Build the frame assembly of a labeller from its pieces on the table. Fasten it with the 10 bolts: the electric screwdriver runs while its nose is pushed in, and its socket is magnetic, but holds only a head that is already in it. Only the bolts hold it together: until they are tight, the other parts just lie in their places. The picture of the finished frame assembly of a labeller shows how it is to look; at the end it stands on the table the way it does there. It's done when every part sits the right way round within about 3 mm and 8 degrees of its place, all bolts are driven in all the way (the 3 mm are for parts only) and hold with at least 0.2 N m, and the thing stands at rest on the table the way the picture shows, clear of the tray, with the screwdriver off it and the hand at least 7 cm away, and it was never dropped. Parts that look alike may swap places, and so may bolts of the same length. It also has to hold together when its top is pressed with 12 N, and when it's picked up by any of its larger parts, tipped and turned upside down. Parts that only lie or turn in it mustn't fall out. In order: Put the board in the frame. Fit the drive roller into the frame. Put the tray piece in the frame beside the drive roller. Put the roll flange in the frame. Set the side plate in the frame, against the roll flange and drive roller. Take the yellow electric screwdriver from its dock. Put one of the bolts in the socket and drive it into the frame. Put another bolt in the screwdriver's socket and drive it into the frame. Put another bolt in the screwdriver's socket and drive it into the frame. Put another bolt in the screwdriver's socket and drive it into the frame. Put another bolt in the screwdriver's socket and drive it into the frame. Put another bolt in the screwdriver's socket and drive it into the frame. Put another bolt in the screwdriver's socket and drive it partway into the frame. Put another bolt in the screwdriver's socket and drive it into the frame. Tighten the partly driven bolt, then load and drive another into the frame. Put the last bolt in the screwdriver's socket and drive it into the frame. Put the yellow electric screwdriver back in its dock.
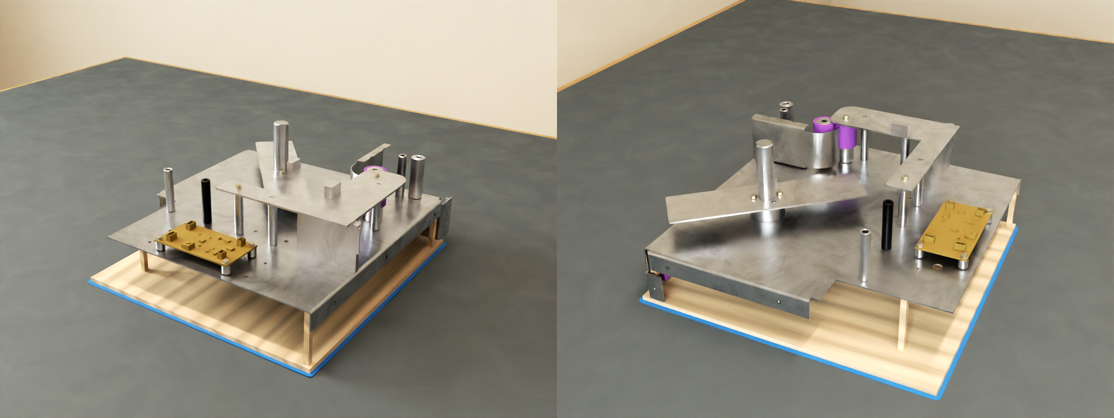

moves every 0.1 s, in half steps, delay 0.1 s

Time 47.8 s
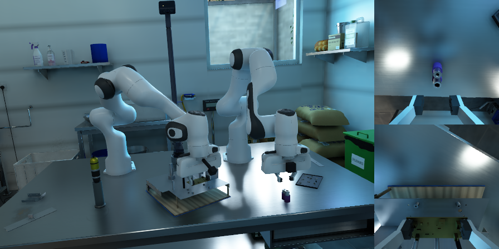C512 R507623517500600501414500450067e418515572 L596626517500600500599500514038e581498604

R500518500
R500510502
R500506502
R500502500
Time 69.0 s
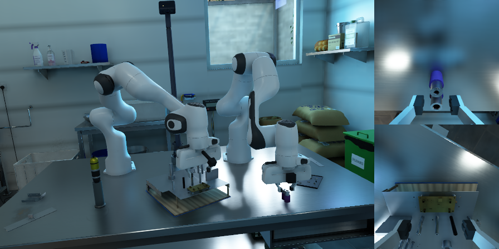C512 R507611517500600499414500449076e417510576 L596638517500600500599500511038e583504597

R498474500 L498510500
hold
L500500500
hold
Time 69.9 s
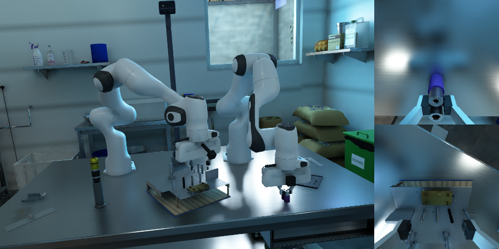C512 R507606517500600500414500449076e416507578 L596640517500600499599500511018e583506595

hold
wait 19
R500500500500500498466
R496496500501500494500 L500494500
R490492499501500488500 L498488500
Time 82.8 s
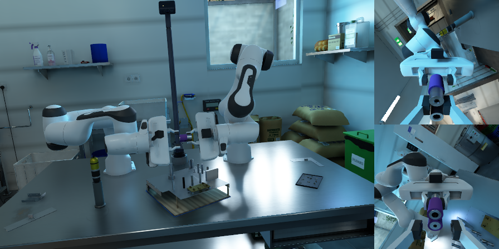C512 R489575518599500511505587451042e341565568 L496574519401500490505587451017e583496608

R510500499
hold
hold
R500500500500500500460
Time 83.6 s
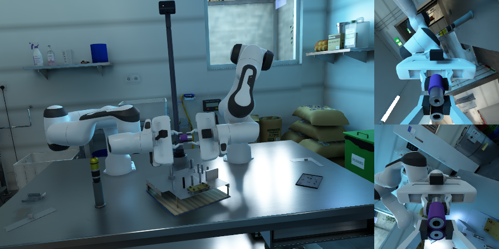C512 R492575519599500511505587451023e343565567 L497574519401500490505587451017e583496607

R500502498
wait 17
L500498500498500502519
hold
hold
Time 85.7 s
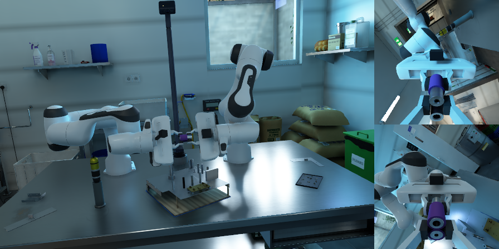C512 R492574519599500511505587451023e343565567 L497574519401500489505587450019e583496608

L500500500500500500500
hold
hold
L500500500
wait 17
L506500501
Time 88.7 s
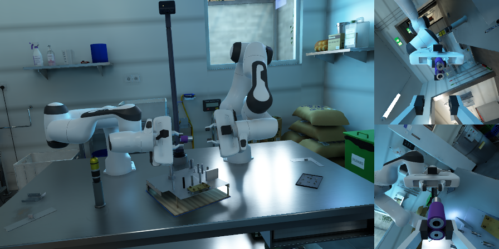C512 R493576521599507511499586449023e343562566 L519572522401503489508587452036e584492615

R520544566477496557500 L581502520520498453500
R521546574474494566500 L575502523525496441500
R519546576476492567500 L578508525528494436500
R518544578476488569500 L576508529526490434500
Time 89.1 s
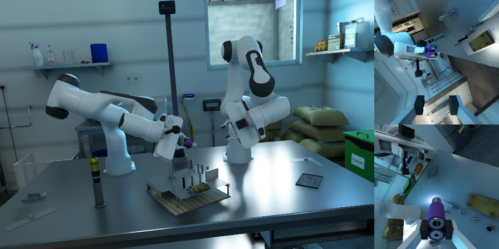C512 R497585535587548509468570436023e354528569 L537573526408538490539586466036e574486628

R517544576478486569500 L580510530524488433500
R519544576478484569500 L580510530524486431500e432498553
R515548575480482569500 L580512527522484431500
R513542573484482566500 L580512525518484433500
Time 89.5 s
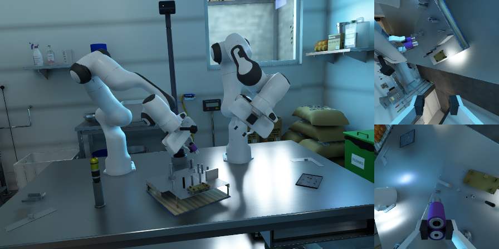C512 R500595551553585506449538423023e385494590 L553575533437577493577562487036e561484641

R511534571486482564500 L580514525516482434500
R510530561487484558500 L576512525514482436500e440512521
R509536553492486547500 L571508524513482438500
R507536537496490531500 L561506521508486451500
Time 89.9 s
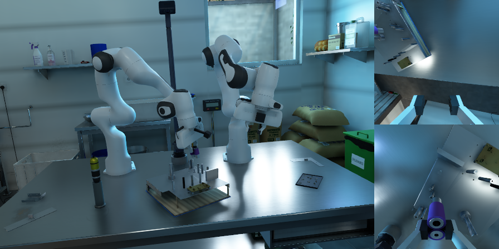C512 R503603565510599501449506414023e407488607 L570577538479598498598521504036e549485647

R506526519498496514500 L540504513504492467500
R505512507 L519502506502496482500
L506500503
R500502502
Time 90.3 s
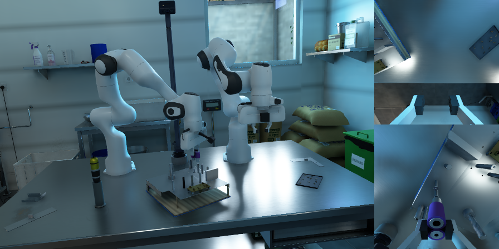C512 R504607569500600500451500413023e411491602 L577578541500600500599500510036e542488648

hold
R500500500
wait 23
R500502500
hold
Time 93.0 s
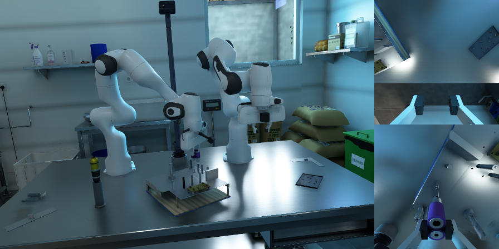C512 R504607569500600500451500413023e411491601 L577578541500600500599500510036e541488649

R498506500500500502500
R496510500
R498510500
R500506500
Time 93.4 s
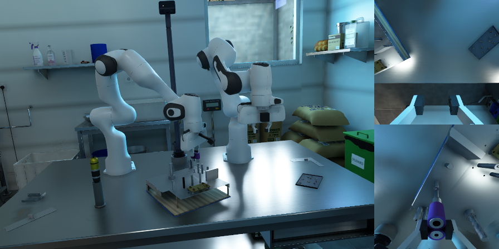C512 R503609569499600500451500413023e411491600 L577578541500600500599500510036e541488649

hold
hold
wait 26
R502502500
R502504500
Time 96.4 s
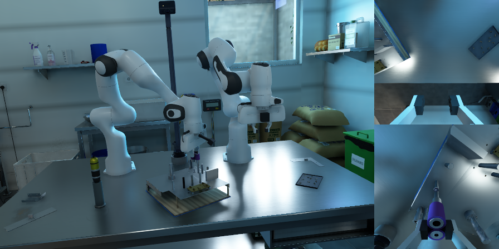C512 R503610569499600500451500413023e411492600 L577578541500600500599500510036e541488649

R502504500
R502504500
R500506500
R498506500
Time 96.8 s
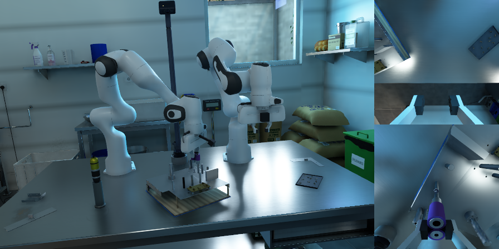C512 R504610569499600500451500413023e412492599 L577578541500600500599500510036e541488649

R500506500
R500504500
R500502500
hold
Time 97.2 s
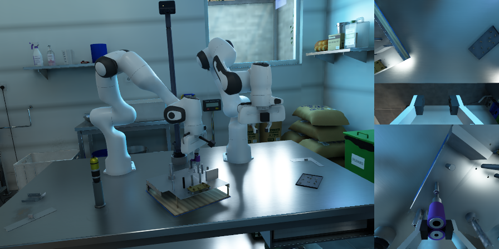C512 R503612569499600500451500413023e412493598 L577578541500600500599500510036e541488649

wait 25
R500502500
R500504500
R500508500
R500514500
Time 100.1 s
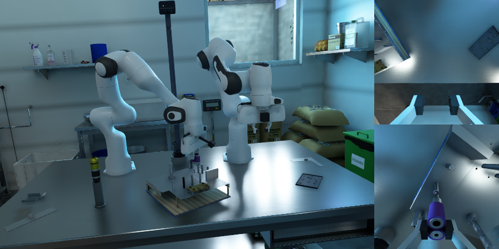C512 R503612569500600500451500413023e412493598 L577578541500600500599500510036e541488649

R500522500
R500526500
R500528500
R500524500
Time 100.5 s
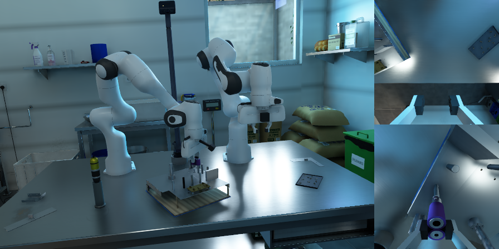C512 R503617569499600500451500413023e413495595 L577578541500600500599500510036e541488649

R500520500
R500514500
R500512500
R500510500e499506488
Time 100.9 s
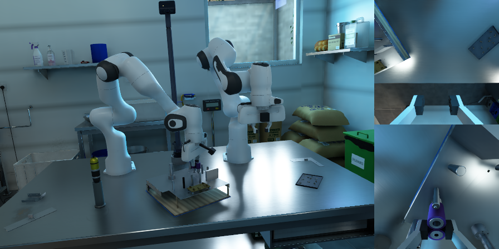C512 R503621569499600500451500413023e415497592 L577578541500600500599500510036e541488649

R500508502
R500506500
R502504500
hold
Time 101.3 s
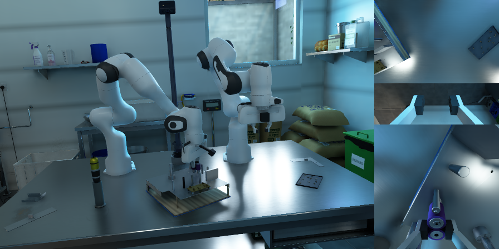C512 R503623569499600500451500413023e415498590 L577578541500600500599500510036e541488649

hold
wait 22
R500502502500498500515
R500502502500498500509
hold
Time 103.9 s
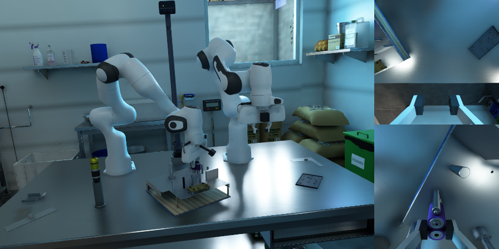C512 R504623569499600500451500413031e415498590 L577578541500600500599500510036e542488649

hold
hold
hold
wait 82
R500496498
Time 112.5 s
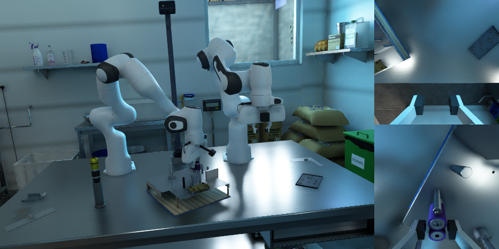C512 R504623569499600500451500413032e415498590 L577578541500600500599500510036e542488649

R500486498
R502464500
R498442500500502500488
R485426494500504500500
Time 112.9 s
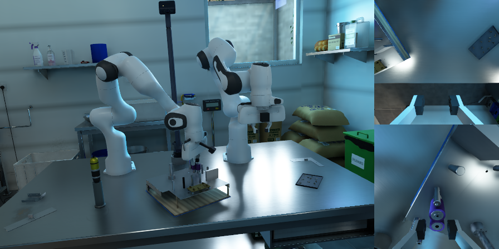C512 R504618569500600500451500413032e414497592 L577578541500600500599500510036e542488648

R470420488500506500500
R445426481500508500500
R425438477500512502500
R406450473500516502500
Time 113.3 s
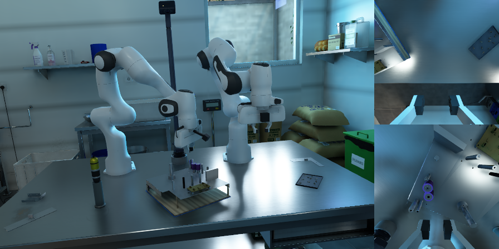C512 R495602566500600499447500415020e408487609 L577578541500600500599500510036e542488648

R402450470500516502500
R400442470500516502500
R400440472500516502500
R404442469500516502500 L500500500
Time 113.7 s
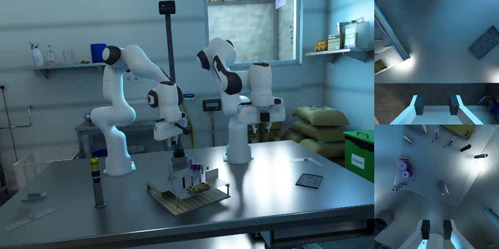C512 R475591560500600499438500421020e410485641 L577578541500600500599500510036e542488648

R403448466502518502500
R399452468500518502500
R396456470500516502500
R392466477500518502500e501512538
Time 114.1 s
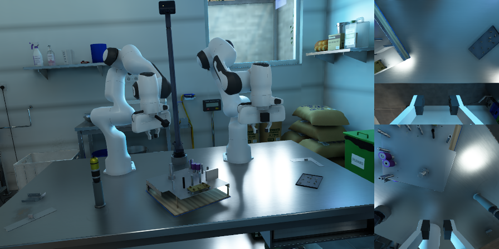C512 R455580553501600499429500429020e408487655 L577578541500600500599500510036e542488648

R389480481500518502500
R390492489500518502500
R389502495502520502500
R385504496500520502500e510510517
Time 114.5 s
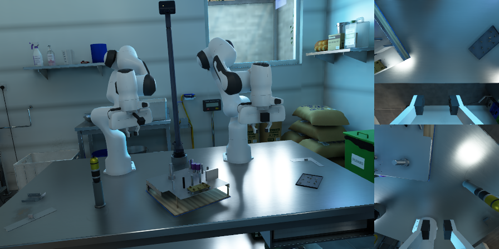C512 R432576550501600499421500439020e407490662 L577578541500600500599500510036e542488648

R380504494500518502500
R384502492500518502500
R388500492500520502500
R390500491500520502500e514496482
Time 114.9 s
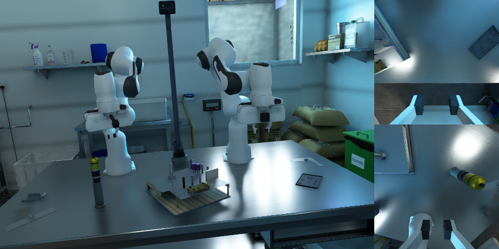C512 R408576549501600499414500450020e409491664 L577578541500600500599500510036e542488648

R390500489500520502500
R390504489500518502500
R390510493500518502500
R395528499500518502500
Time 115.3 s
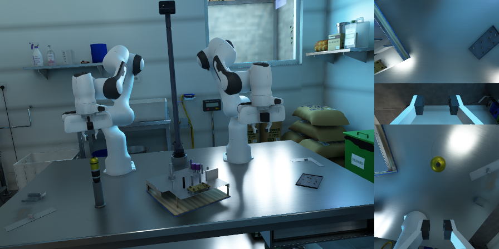C512 R385577547501600499408501462020e410489660 L577578541500600500599500510036e542488648

R402548504500518502500
R408566507502516502500
R412574509500514502500
R411576513500514502500
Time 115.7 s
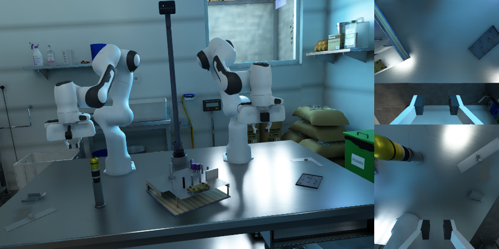C512 R365587547501600500404501473020e407486649 L577578541500600500599500510036e542488648

R411574515500514502500
R409576513500514502500
R409580511500514502500
R409580511498514502500
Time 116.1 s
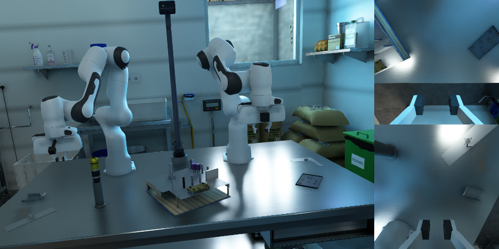C512 R346602550501600500401500483020e397483634 L577578541500600500599500510036e542488648

R411578511498514502500
R413578511500514502500
R417578510500512502500
R431574509500510502500
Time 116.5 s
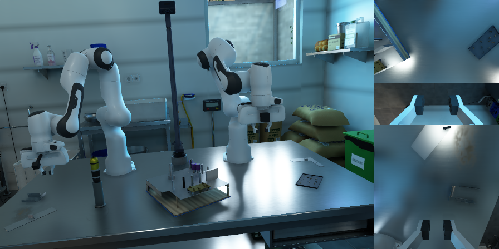C512 R328618552500600500400500492020e381484617 L577578541500600500599500510036e542488648

R448564506498510502500
R470544504
R486526504
R496512500500500500500
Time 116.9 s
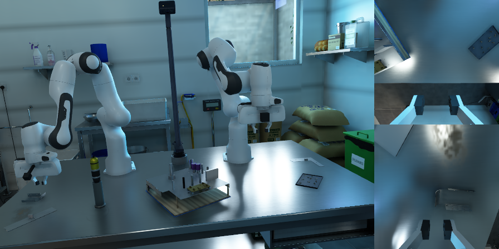C512 R318629553500600499400500498020e368490607 L577578541500600500599500510036e542488648

hold
R500500500
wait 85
R500502500
R502508500500502500500
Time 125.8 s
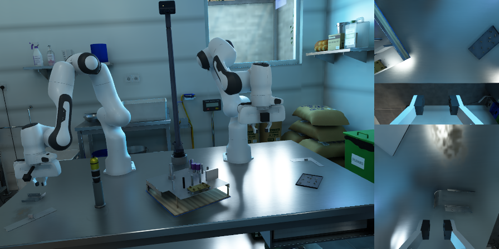C512 R318630553500600500400500498020e367491606 L577578541500600500599500510036e542488648

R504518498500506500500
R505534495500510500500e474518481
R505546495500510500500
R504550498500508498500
